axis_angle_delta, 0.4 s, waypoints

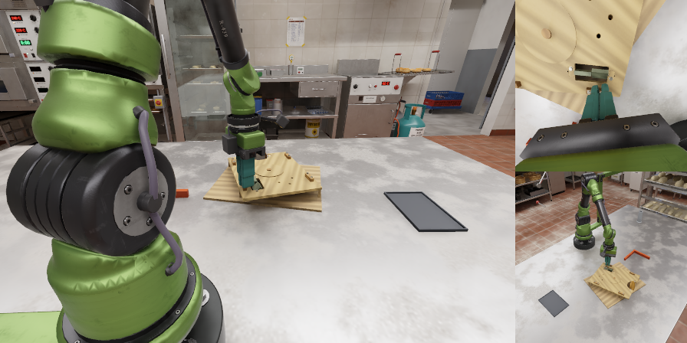R 321 -109 58, 0 0 -100, -88 -48 0, 5. Camera -174 -122 314, 90 -2 -43, -3 -100 -1

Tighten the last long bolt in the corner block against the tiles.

position: -0.4 -0.1 0.0; rotation: 0.00 0.00 -1.00 34.6; gripper: 0.7
